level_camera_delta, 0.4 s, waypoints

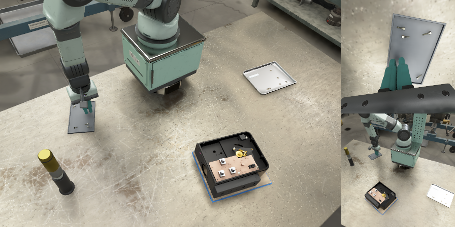R -260 798 606, 0 100 0, -88 0 -48, 6. Camera 829, 6 80 60, 100 -8 0

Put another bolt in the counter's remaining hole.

R598433426519536529494
